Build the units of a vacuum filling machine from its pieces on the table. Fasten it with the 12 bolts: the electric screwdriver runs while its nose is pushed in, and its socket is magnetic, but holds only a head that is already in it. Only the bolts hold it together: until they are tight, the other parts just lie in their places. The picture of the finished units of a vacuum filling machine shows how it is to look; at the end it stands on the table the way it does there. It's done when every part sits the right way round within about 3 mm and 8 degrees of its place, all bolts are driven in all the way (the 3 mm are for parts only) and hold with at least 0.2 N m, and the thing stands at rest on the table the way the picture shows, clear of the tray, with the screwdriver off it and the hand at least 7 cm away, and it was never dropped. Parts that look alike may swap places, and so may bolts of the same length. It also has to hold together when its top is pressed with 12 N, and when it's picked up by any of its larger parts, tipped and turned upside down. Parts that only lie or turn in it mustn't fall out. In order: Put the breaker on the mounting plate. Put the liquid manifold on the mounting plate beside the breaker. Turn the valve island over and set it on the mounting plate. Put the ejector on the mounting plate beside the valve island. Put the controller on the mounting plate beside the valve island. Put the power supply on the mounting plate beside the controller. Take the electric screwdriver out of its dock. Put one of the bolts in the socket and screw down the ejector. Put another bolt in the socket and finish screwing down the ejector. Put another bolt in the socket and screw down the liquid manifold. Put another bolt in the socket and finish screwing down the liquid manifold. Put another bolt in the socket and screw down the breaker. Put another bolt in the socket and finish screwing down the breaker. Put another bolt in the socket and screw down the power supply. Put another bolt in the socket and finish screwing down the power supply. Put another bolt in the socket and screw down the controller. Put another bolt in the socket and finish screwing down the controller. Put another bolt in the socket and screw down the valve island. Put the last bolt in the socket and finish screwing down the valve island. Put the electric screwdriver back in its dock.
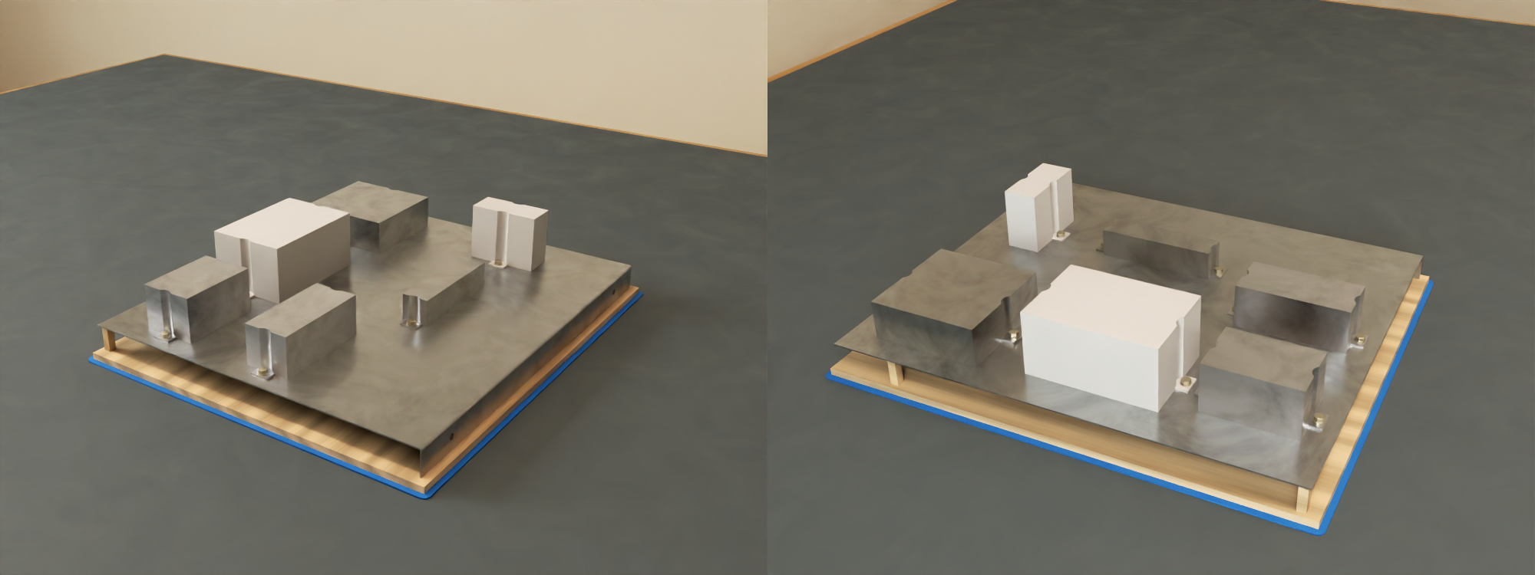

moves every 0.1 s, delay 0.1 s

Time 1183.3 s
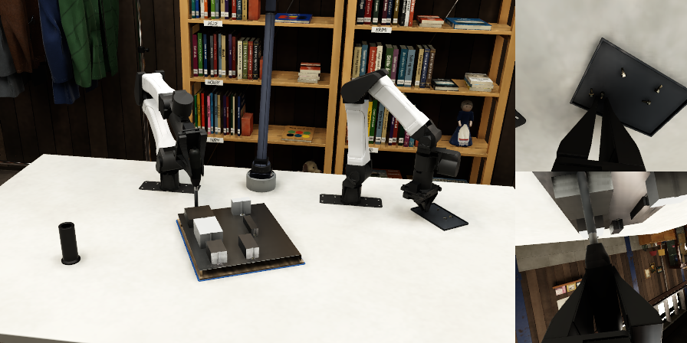C524 R462666604541544420589499545033 L634702629502600504566502425010

hold
hold
hold
hold
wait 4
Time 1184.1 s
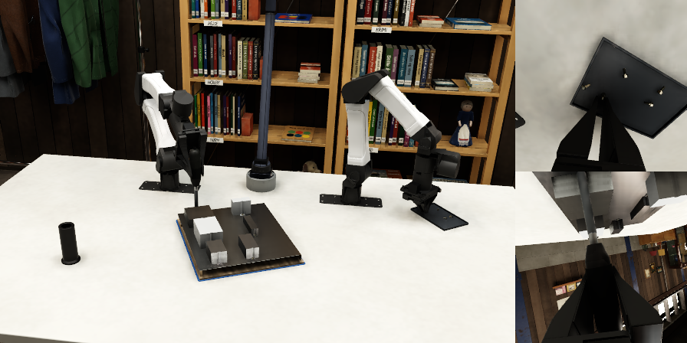C524 R462666604541544420589499545033 L634702629501600504566502425010

hold
hold
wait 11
R499503502502500501500 L499501499
R497506504503500501500 L499500500
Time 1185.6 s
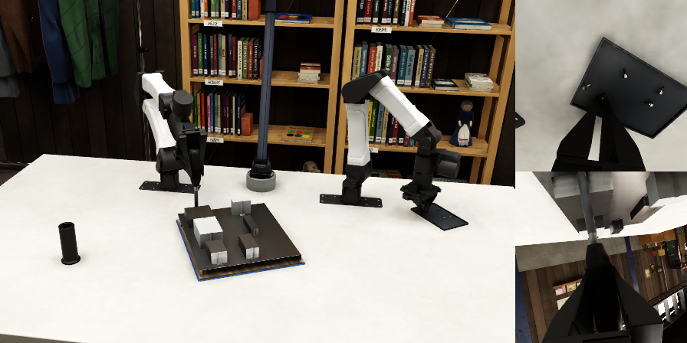C524 R462666604541544420589499545033 L634702629501600504566502425010

R495514508506500503500 L499499500
R494523514509499504500 L499500500499500500490
R493528517512500505500
R492531519513500506500
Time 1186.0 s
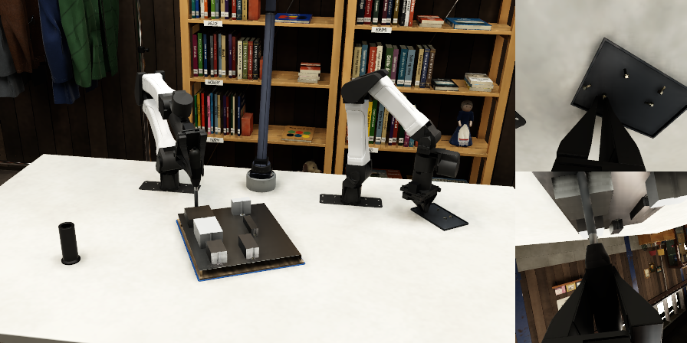C524 R462667604541545421589499546033 L634702629501600503566502425001

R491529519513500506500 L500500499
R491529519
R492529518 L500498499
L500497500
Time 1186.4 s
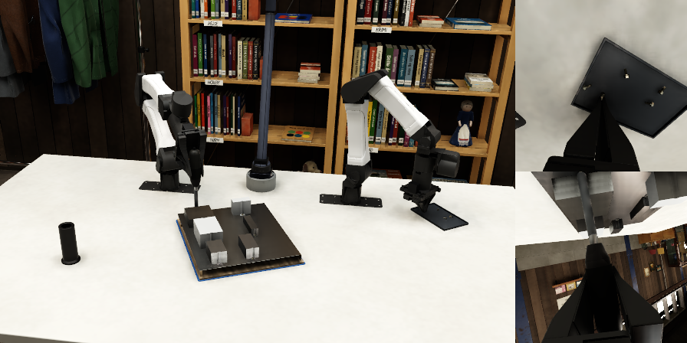C524 R461668604541545420589500545033 L634702629501600503566502425001

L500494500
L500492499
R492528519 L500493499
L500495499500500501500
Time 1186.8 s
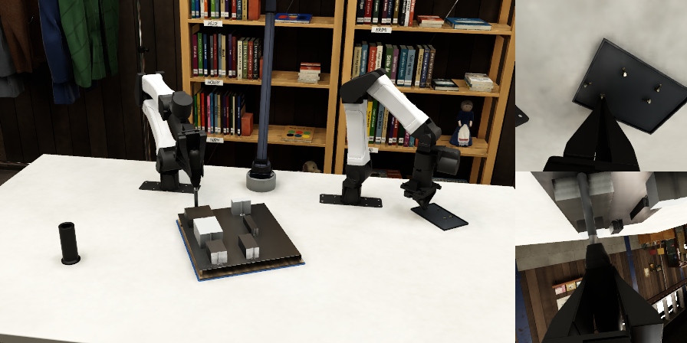C524 R461668604541545420589500545033 L634699629501600503566502425002

hold
hold
R492528518
hold
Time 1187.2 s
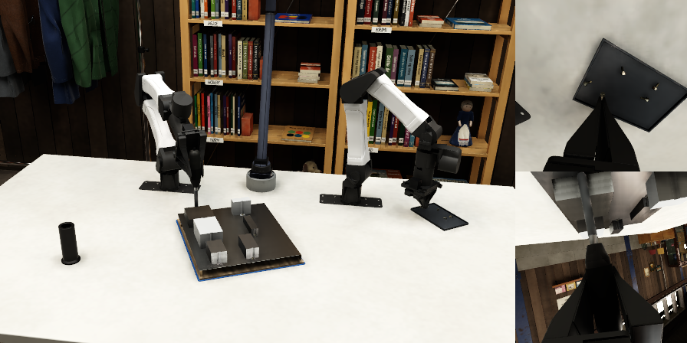C524 R461668604541545420589500545033 L634699629501600503566502425001

hold
R492528518
hold
hold
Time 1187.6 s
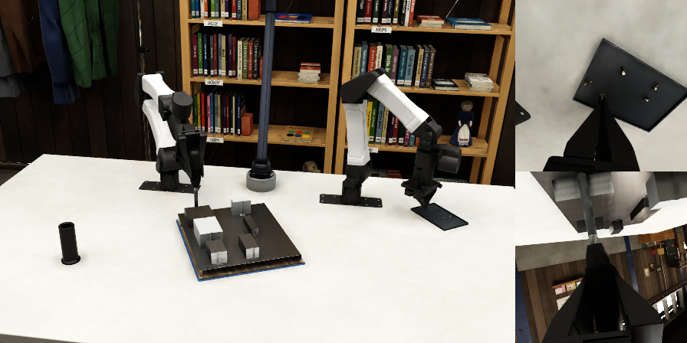C524 R461668604541545420589500545033 L634699629501600503566502425001

hold
R492528518
hold
hold
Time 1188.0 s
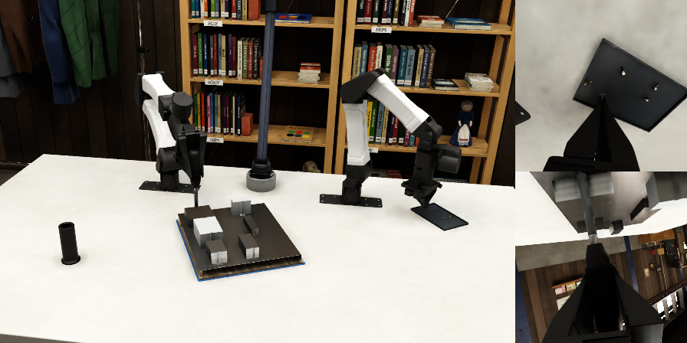C524 R461668604541545420589500545033 L634699629501600503566502425001

hold
hold
hold
R493528518
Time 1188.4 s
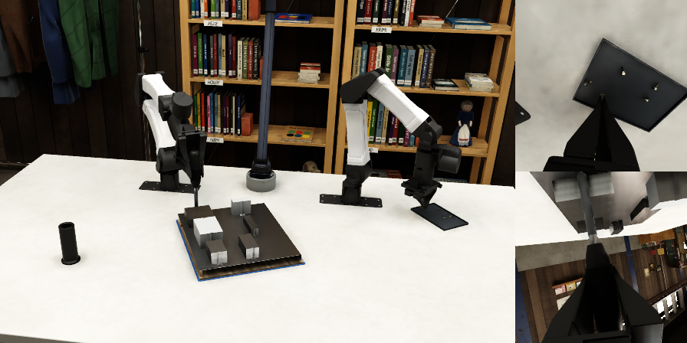C524 R461668604541545420589500545033 L634699629501600503566502425001

hold
R492527518
hold
hold
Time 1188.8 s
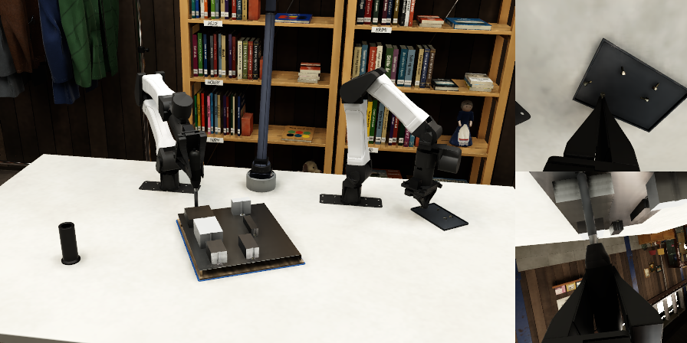C524 R462668604541545421589500546033 L634699629501600503566502425001

hold
R492528518
hold
hold
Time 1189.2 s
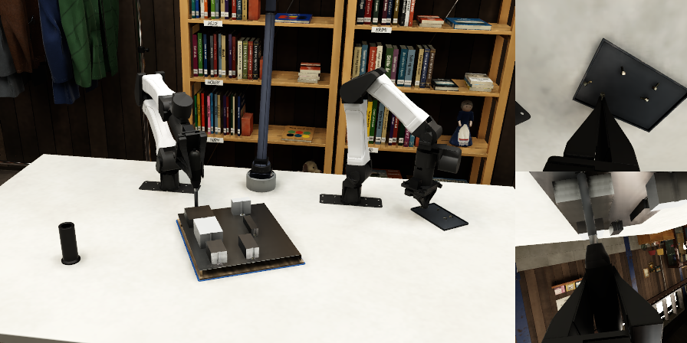C524 R462669604541545421589500546033 L634699629501600503566502425001

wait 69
L499500500
hold
hold
hold
hold
hold
hold
hold
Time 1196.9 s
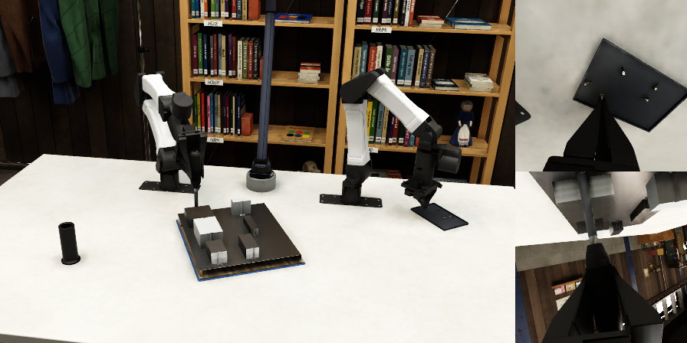C524 R462669604541545421589500546033 L634699629501600503566502425001

hold
hold
hold
hold
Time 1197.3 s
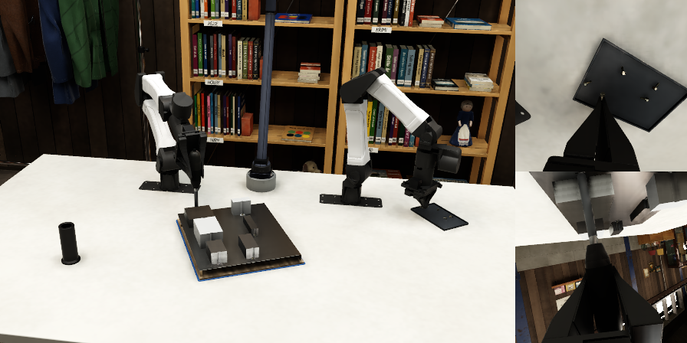C524 R462669604541545421589500546033 L634699629501600503566502425001

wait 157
R492524517512501505500
R495512510508501502500
R498501504504500500500
R501496500501500499500
R501496500500500499500
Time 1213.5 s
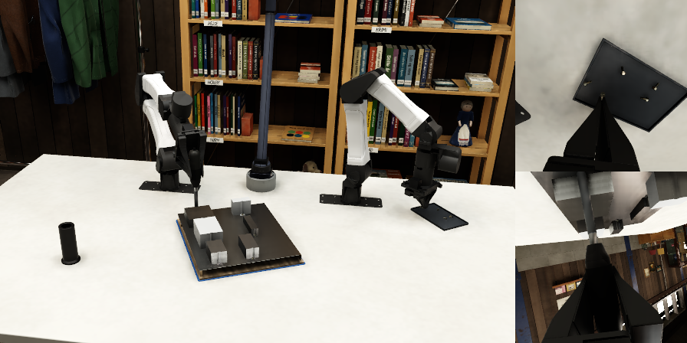C524 R462667604541544420589499545033 L634699629501600503566502425001

R498508505504500502500
R494520512509500504500
R491528516512500505500
R491534519514500506500
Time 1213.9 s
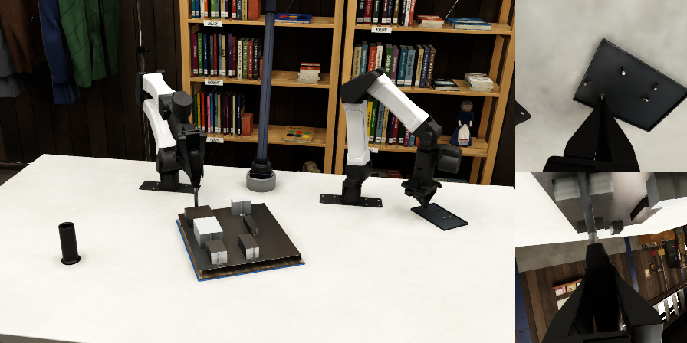C524 R461668604541545421589499545033 L634699629501600503566502425001

R491533520
hold
R491530519
hold
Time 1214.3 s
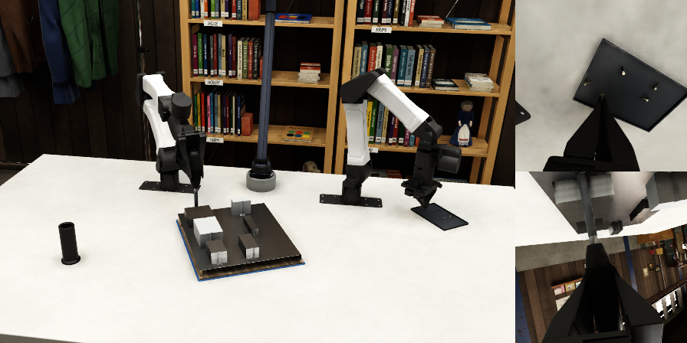C524 R461669604541545421589499546033 L634699629501600503566502425001

hold
hold
hold
hold
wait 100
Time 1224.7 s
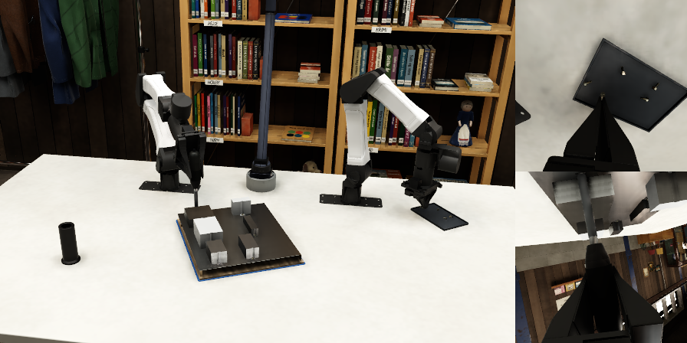C524 R461669604541545421589499546033 L634699629501600503566502425001

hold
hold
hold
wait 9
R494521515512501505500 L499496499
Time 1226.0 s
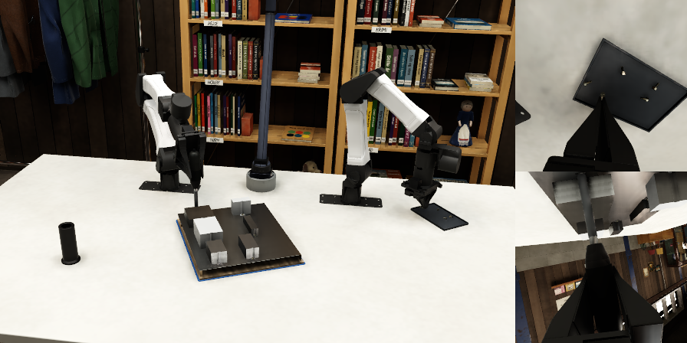C524 R461669604541545421589499546033 L634699629501600503566502425001

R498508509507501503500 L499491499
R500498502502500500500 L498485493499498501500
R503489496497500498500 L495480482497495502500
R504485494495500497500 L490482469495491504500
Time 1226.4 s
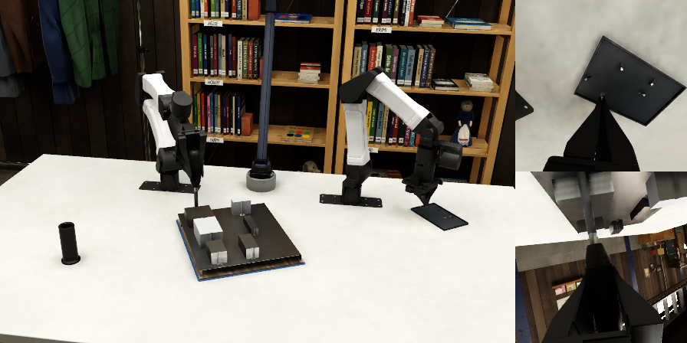C524 R462667604542544420589499546033 L633694626500600502568502427001

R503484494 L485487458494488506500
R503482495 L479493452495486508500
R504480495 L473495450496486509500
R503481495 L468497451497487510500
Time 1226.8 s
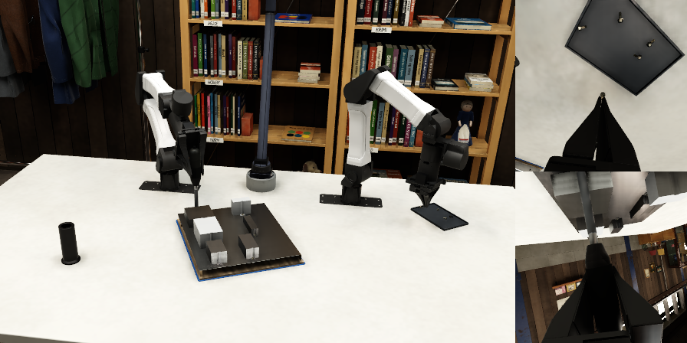C524 R462664604541544420589499546033 L627690609491599494579503438001

R503481495 L465497454499487510500
R502476495 L461497457500487510500
R501469496494499497500 L458497461501487511500
R505461494491497495500 L455497464502488511500
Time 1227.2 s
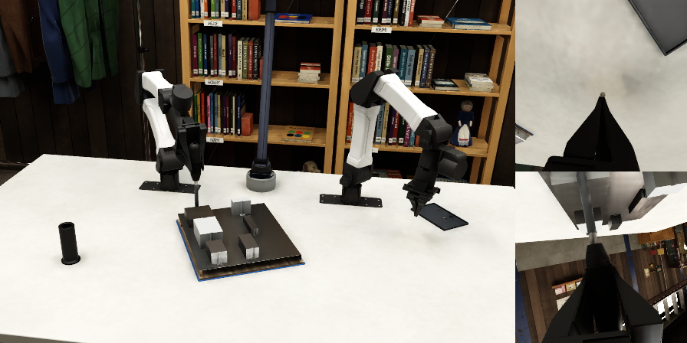C524 R462659604542543420589499546033 L613689592480597490587513452001

R510456490486493491500 L452496467504489511500
R514455487482491489500 L450495470505489510500
R516455488480489489500 L450494472506489510500
R515457490479488490500 L449495475507489510500
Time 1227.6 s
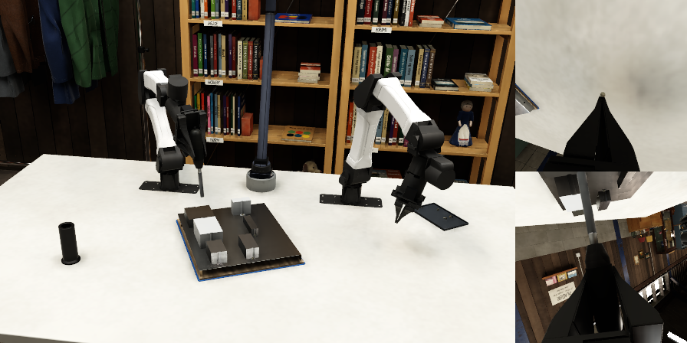C524 R466647601554527420584496555033 L595687580468594491590527466001

R514459493479487491500 L447495479508490510500
R512463495480487492500 L445495482509490510500
R511467497480487494500 L444495484510491509500
R510474500480486496500 L444494487511491509500
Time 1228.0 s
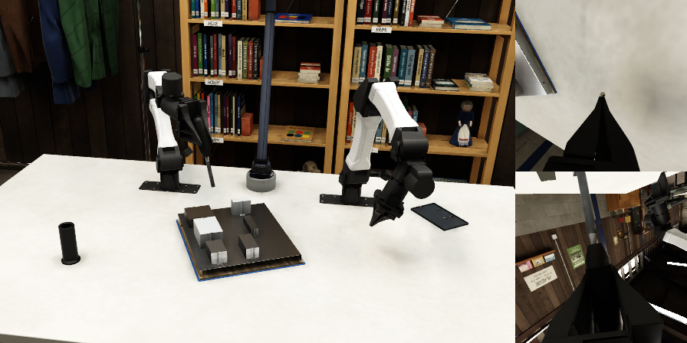C524 R470638600568507427574500568033 L576686572457590497589542481001

R509480503480485498500 L443493490512492508500
R507487503483487499500 L443492493512492507500
R506494501486490500500 L442492495513492507500
R505497499489494500500 L442492497514492506500
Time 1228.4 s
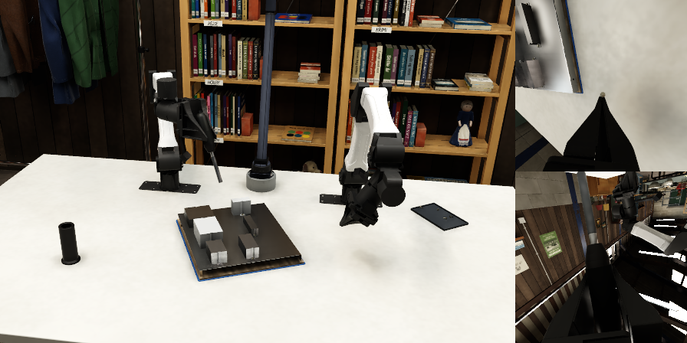C524 R473637601579496438562510578033 L555683569448585505585552497001

R505496499 L441492499515493506500
R503493498 L442492503515493505500
L442492506516494504500
R500490499 L444492509517494503500
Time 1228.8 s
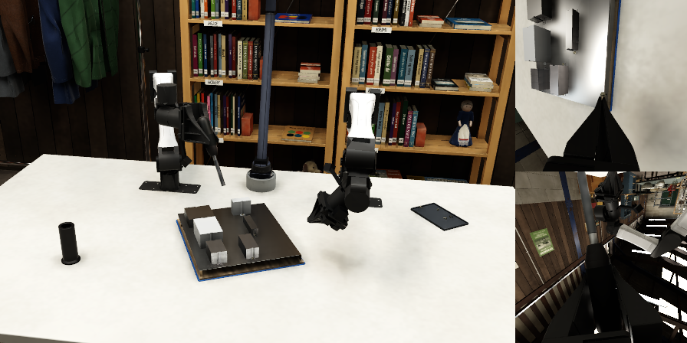C524 R474639601580494441560512579033 L533680569441580516581557515001

R500489499494500499500 L445491511517494502500
L446491514517495502500
L447492516517495501500
R500489499 L448493519518496500500
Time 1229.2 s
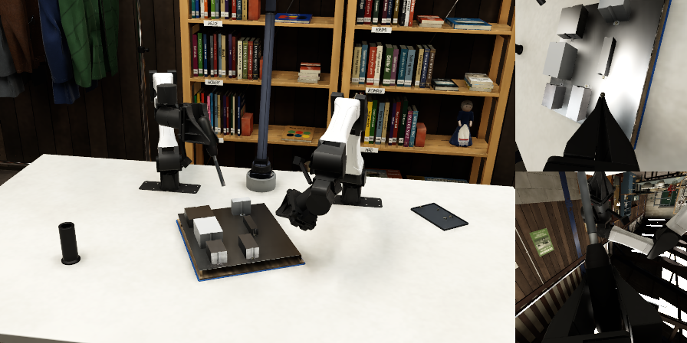C524 R474639601580494441559512579033 L512677574438573528578554532001

L448493522518496499500
L449493525518497498500
L451494527518497496500
L457495526517498496500
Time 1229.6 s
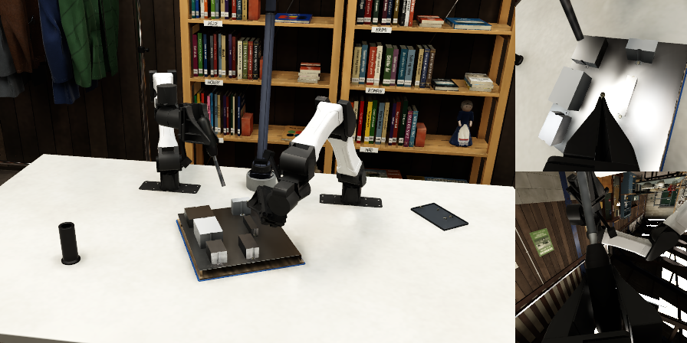C524 R474639601580494441560512579033 L493674582438566542577543547001

L465496523514498496500
L475498517510499497500
L485499511506499498500
L492498506
